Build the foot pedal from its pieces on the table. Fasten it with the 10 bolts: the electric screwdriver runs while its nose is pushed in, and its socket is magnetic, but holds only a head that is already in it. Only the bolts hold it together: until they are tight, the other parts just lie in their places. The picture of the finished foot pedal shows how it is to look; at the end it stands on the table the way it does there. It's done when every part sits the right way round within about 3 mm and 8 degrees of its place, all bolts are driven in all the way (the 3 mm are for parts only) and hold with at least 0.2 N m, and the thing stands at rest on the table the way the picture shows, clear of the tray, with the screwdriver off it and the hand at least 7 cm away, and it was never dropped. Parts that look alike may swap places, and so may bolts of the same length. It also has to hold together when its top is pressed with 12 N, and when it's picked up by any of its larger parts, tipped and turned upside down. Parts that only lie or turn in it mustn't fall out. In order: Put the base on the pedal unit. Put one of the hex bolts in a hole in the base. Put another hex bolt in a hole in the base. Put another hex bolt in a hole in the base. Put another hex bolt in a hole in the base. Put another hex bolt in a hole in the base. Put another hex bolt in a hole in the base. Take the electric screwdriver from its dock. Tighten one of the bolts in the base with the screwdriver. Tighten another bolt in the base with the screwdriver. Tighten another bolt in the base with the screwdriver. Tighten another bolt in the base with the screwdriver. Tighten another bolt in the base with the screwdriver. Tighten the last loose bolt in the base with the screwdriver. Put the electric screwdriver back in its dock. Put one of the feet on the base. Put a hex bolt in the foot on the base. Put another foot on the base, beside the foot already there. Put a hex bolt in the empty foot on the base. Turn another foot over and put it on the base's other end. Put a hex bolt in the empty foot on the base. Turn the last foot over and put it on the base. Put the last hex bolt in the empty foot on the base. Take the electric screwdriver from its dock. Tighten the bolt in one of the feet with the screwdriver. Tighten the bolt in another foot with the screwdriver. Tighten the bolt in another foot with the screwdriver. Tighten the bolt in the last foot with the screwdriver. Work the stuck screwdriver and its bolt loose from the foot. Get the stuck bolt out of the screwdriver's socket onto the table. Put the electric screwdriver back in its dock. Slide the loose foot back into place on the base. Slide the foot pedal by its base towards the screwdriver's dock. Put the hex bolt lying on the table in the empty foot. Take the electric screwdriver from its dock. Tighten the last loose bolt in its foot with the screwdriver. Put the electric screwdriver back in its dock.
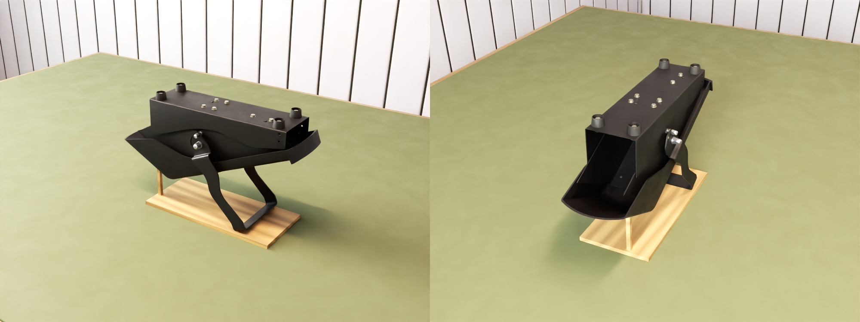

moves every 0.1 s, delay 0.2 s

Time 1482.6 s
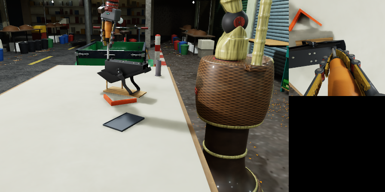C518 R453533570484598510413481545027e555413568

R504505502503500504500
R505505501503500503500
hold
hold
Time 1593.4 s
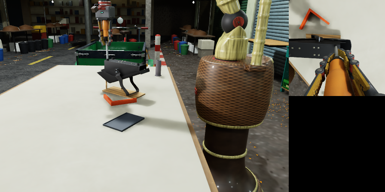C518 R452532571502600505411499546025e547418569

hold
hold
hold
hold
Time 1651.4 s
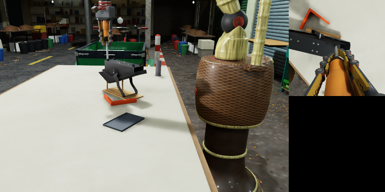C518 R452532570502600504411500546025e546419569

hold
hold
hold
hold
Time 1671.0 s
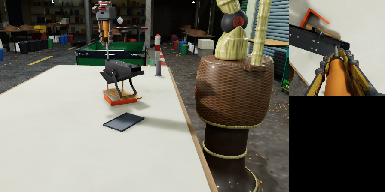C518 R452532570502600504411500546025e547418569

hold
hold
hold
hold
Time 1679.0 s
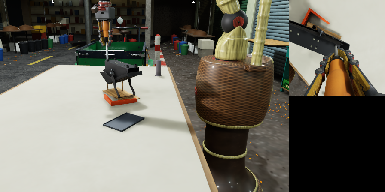C518 R452532571502600504411500546025e546419570

hold
hold
hold
hold
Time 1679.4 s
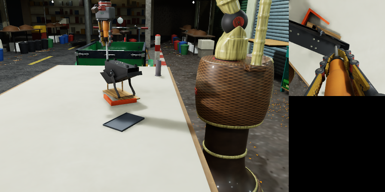C518 R452532570502600504411500546025e546419570

hold
hold
hold
hold
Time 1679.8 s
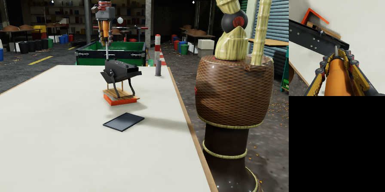C518 R452532571502600504411500546025e546419570

hold
hold
hold
hold
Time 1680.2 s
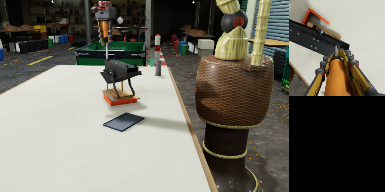C518 R452532571502600504411500546025e546419570

hold
hold
hold
hold
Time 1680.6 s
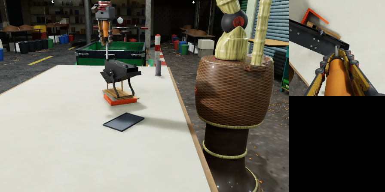C518 R452532571502600504411499546025e546419570

hold
hold
hold
hold
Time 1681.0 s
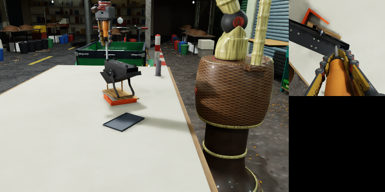C518 R451532571502600504411500546025e546419570

hold
hold
hold
hold
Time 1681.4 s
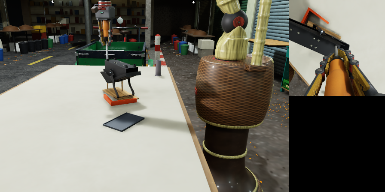C518 R452532571502600505411499546025e546419570

hold
hold
hold
hold
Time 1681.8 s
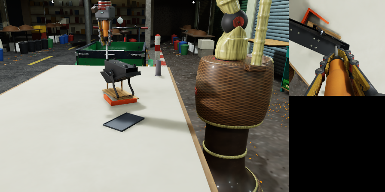C518 R451532571502600505411499546025e546419570

hold
hold
hold
hold
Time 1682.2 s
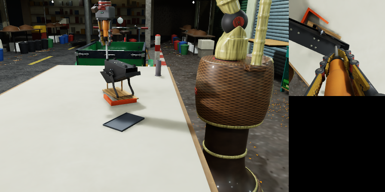C518 R452532571501600505411499546025e546419569

hold
hold
hold
hold
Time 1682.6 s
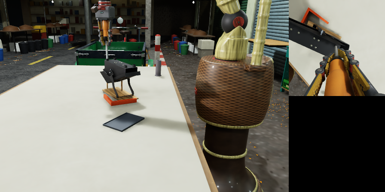C518 R451532571502600505411499546025e546419570

hold
hold
hold
hold
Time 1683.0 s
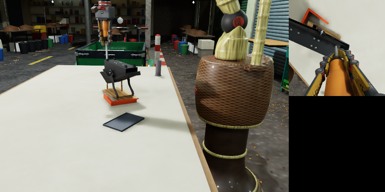C518 R451532571501600504411499546025e546419570

hold
hold
hold
hold
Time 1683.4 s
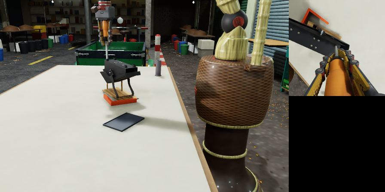C518 R451532571501600504411499546025e546419570

hold
hold
hold
hold
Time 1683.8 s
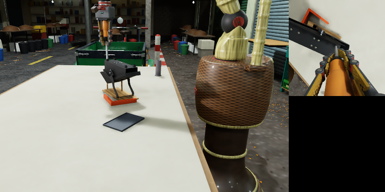C518 R451532571502600504411499546025e546419570

hold
hold
hold
hold
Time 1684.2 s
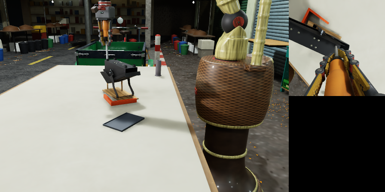C518 R452532571502600504411500546025e546419570

hold
hold
hold
hold
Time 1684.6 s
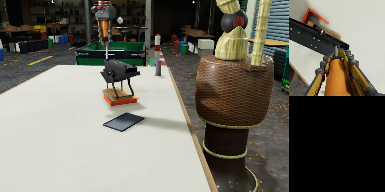C518 R451532571502600504411499546025e546419570

hold
hold
hold
hold
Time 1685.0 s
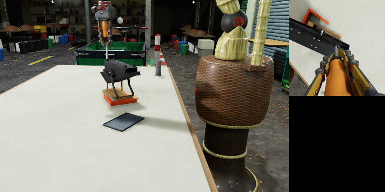C518 R451532571502600504411500546025e546419570

R501499500
R500500500
R499500500
R498501500
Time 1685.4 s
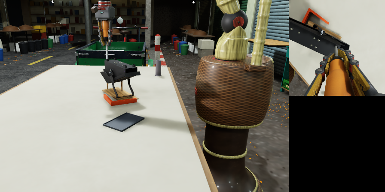C518 R451532571502600504411500546025e546419570

R498500500
R498500500
R499500500
hold
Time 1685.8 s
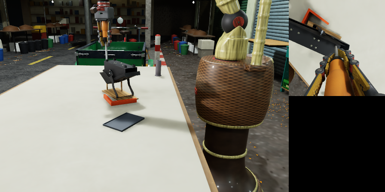C518 R451533571503600503411501546025e544420570

hold
hold
hold
hold
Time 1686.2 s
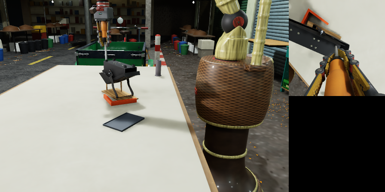C518 R450533571503600503411501546025e544421570

hold
hold
hold
hold
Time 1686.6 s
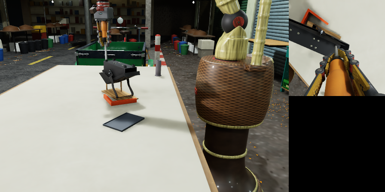C518 R450533571502600504411500546025e544420570

hold
hold
hold
hold
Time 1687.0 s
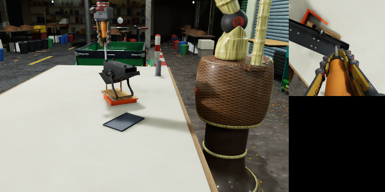C518 R450533571502600504411500546025e544420570

hold
hold
hold
hold
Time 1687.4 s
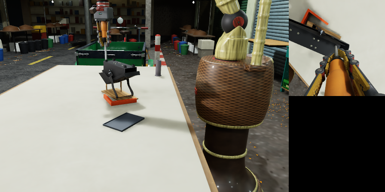C518 R450533571502600504411500546025e544420570

hold
hold
hold
hold
